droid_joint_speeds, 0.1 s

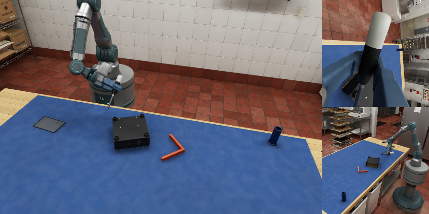R joints -4 19 122 60 73 -19, 402 234 190, -26 81 -53, 36 59 72, 26. Torso joints 56. Base. Camera 1429 695 884, -79 -17 -59, -23 97 3

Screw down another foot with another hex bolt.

[-0.28, 0.07, -0.01, 0.77, 0.08, 0.75, 1.00, 0.000, 0.000, 0.000, 0.00]
